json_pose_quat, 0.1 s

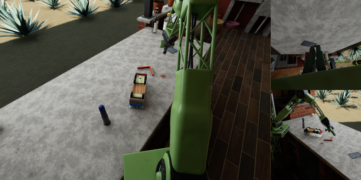R 996 -231 165, 60 -19 -77, 22 97 -6, 6. Base. Head -8 48. Camera 18 185 739, 66 -9 -74, -14 -99 0
{"arm": {"position": [0.996, -0.231, 0.165], "rotation": [0.329, 0.097, 0.937, -0.066], "gripper": 0.006}, "base": [0.000, 0.000, 0.000], "head": [-0.138, 0.838]}

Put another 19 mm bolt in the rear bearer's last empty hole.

{"arm": {"position": [0.963, -0.201, 0.166], "rotation": [0.294, 0.112, 0.949, 0.008], "gripper": 0.000}, "head": [-0.136, 0.838]}
